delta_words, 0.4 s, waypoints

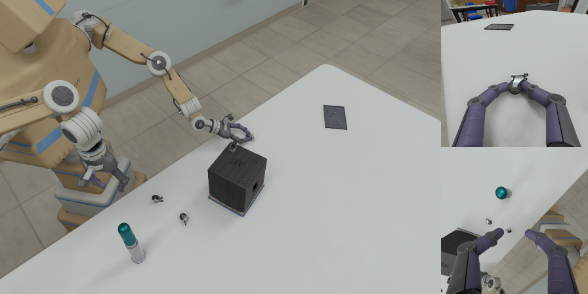R -311 728 487, 0 100 0, -98 0 21, 37, tips 0 -27 146, 0 26 146. L 102 1025 942, 89 45 9, 10 0 -99, 18, tips 0 19 146, 0 -16 146. Base. Camera 1038, -1 76 65, 100 2 0

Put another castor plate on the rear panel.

R right 0 open 1t500500500i500500500 L left 2 up 17 away 1 tipaway 0 close 15t500483493i500523490 B500500500
